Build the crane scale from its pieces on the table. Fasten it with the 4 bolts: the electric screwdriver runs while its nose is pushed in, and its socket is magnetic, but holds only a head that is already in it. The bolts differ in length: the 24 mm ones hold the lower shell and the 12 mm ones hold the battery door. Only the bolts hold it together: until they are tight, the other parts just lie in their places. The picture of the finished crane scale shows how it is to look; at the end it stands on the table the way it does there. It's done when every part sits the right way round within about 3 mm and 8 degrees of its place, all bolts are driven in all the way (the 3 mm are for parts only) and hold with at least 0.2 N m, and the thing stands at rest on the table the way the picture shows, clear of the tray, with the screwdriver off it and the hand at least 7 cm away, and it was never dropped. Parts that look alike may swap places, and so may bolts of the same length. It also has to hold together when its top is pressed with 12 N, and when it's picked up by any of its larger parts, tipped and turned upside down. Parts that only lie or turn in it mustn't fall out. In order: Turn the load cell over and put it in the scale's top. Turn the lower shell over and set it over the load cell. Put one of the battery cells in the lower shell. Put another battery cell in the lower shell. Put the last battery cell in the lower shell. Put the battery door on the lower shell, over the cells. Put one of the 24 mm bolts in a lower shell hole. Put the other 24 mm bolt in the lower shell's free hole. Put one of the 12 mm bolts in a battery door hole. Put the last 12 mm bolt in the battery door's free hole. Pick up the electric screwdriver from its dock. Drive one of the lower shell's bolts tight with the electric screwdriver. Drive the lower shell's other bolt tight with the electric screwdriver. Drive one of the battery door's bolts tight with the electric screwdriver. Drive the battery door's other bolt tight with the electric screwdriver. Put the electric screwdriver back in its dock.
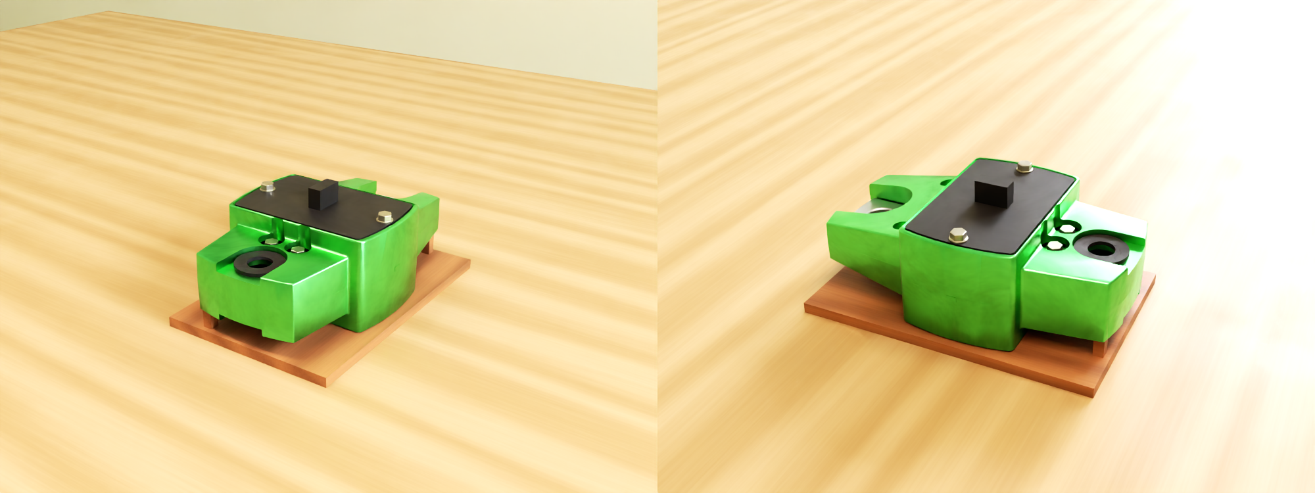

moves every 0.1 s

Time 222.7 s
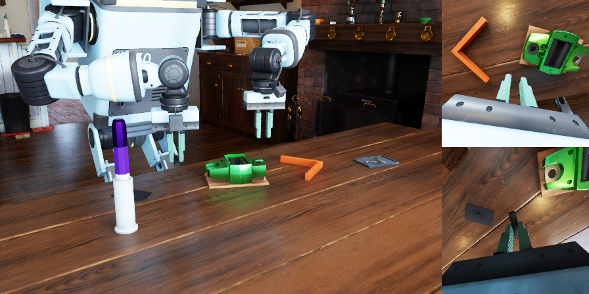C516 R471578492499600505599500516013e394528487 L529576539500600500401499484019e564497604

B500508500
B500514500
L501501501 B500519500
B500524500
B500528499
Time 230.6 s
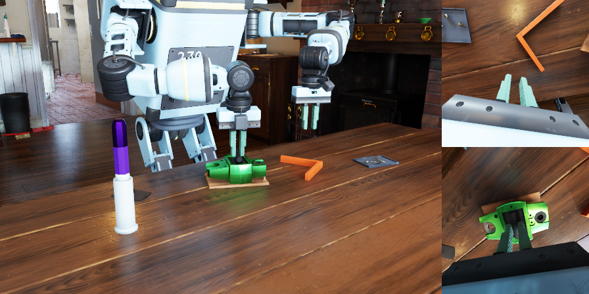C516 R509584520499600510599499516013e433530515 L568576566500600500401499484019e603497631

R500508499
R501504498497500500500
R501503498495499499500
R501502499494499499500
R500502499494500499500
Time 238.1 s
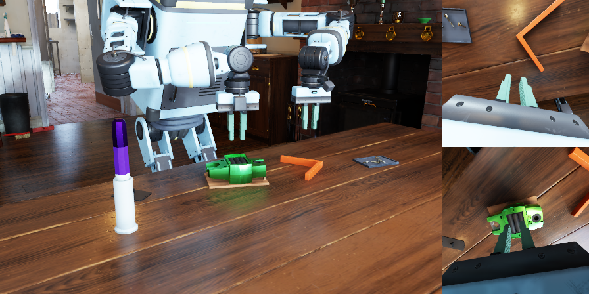C516 R509574525500600500599500516022e433527514 L568576566500600500401499484019e603497631

R491504497500502500500
R480507493500504500500
R467510487500508500500
R458512484501510500500
R454514483501511500500
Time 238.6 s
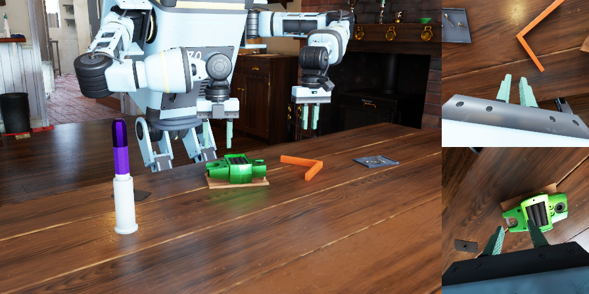C516 R493579519500600500600500504050e419528514 L568576566499600500401499484019e603497631

R454514483500511500500
R454513483500511500500
R453513482500511500500
R454513482500511500500e457489509
R455513481500511500500
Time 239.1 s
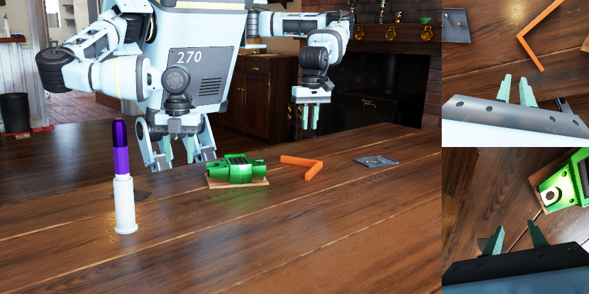C516 R468586510500600500598500483050e394525518 L567576566499600500401499484019e603498631

R455514481500511500500
R454513481500510501500
R459511485500509501500
R467509490500507500500
R478507493500505500500
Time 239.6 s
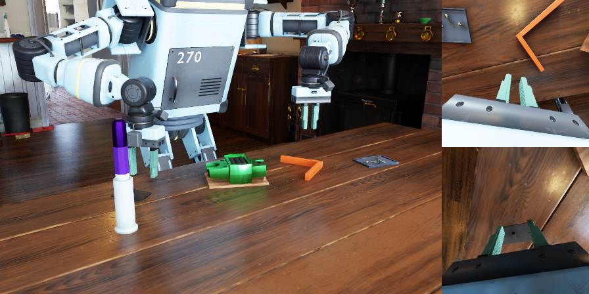C516 R446592502500600500594500467050e376519525 L567576566499600500401499484019e603498631

R488504495500503500500
R495502498
hold
hold
hold
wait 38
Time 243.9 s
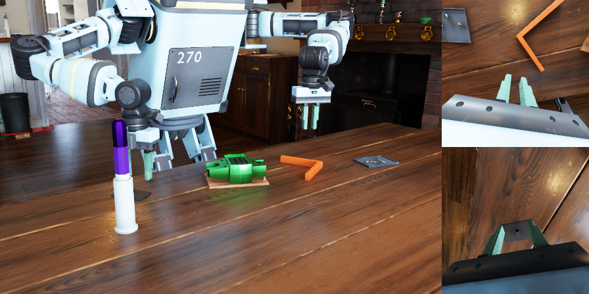C516 R445593501500600500594500465050e374518526 L568576566500600500401499484019e603498631

R500500499500500500474
R497504491
R494508482500501500500
R493510481
R494511486
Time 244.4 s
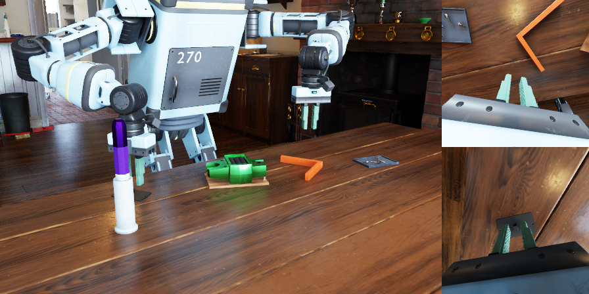C516 R442596495500600500593500464024e375519525 L568576566500600500401499484019e603498631

R496512493
R498512498
R499508500
R500503500
hold
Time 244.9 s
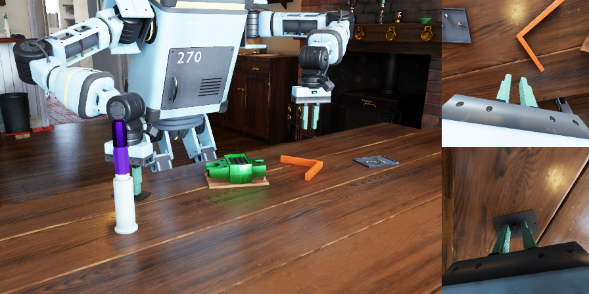C516 R441600493500600500593500464024e376520525 L568576566500600500401499484019e603498631

hold
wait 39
R500500500500500500476
hold
hold
hold
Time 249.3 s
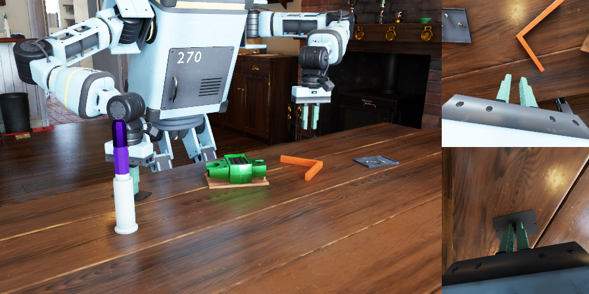C516 R441600493500600500593500464007e376520525 L568576566500600500401499484019e603498631

hold
R500495500
R499488499
R501479500500499500500
R504474502500496500500
R512476506500489500500e503492495
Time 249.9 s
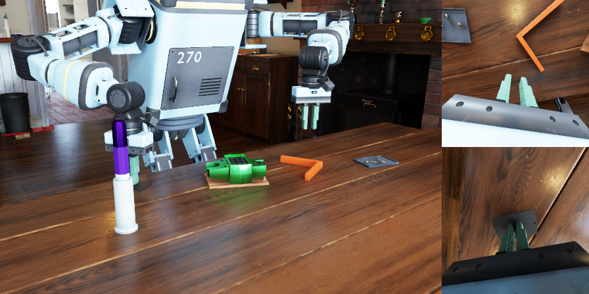C516 R442592493500600500594500467007e375517525 L568576566500600500401499484019e603498631

R521483509500480500500
R529490512500473500500
R533493513500471500500
R535494513500470500500
R535494513500469500500
